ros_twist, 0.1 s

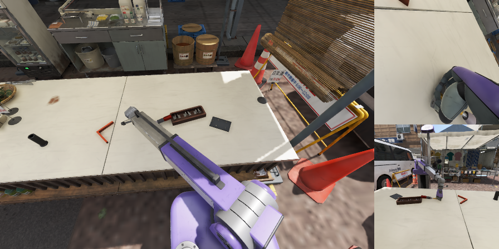R 666 429 758, -30 -26 -92, 92 17 -35, 0, tips 18 43 103, 20 54 102, 7 33 74, -8 30 67, -17 31 60. Base. Head -5 54. Camera 29 167 1653, 58 -5 -81, -9 -100 0

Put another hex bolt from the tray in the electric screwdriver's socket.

twist: {linear: {x: 0.007, y: 0.001, z: 0.003}, angular: {x: 0.11, y: -0.19, z: 0.01}}
gripper: {position: 0.000}
thumb: {thumb_x: -0.003, thumb_y: -0.020, thumb_z: 0.007}
index: {index_x: -0.006, index_y: 0.013, index_z: 0.006}
middle: {middle_x: 0.000, middle_y: 0.000, middle_z: 0.000}
ring: {ring_x: 0.000, ring_y: 0.000, ring_z: 0.000}
little: {little_x: 0.000, little_y: 0.000, little_z: 0.000}
cmd_vel: {linear: {x: 0.000, y: 0.000}, angular: {z: 0.00}}
head: {pan: 0.00, tilt: 0.00}
